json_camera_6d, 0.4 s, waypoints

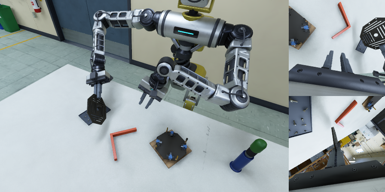R -226 2 730, 9 93 -37, 93 -21 -30, 3. L 0 35 686, -38 69 62, -83 -55 11, 24. Base. Camera 658, 4 -73 -68
{"right": {"position": [-0.226, 0.002, 0.730], "rotation": [0.350, 0.314, 0.883, 0.932, -0.207, -0.296], "gripper": 0.003}, "left": {"position": [0.000, 0.035, 0.686], "rotation": [-0.414, 0.472, -0.778, -0.829, -0.549, 0.109], "gripper": 0.024}, "base": [0.000, 0.000, 0.000]}

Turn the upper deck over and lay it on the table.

{"right": {"position": [-0.167, 0.004, 0.742], "rotation": [0.584, 0.118, 0.803, 0.735, -0.498, -0.461], "gripper": 0.000}, "left": {"position": [-0.043, -0.002, 0.696], "rotation": [-0.643, 0.231, -0.730, -0.628, -0.705, 0.329], "gripper": 0.024}, "base": [0.000, 0.000, 0.000]}
